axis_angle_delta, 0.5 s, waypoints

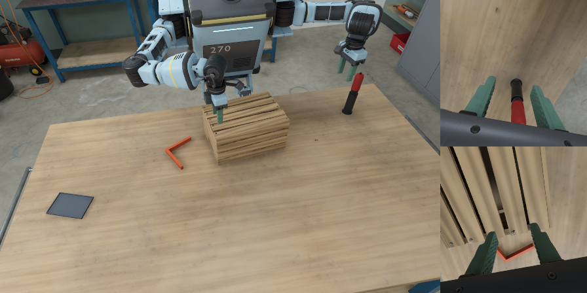R 497 -122 216, -1 -2 -100, 99 16 -1, 48. L 399 420 265, 0 0 -100, -99 -16 0, 52. Base. Camera 1331 -203 931, -68 7 -73, 15 99 -4

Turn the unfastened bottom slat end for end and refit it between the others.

right position: 0.2 2.0 -2.1; rotation: -0.13 -0.70 -0.70 0.6
left position: 0.0 0.0 0.0; rotation: -0.56 -0.75 -0.35 0.1
base: 0.0 0.0 0.0
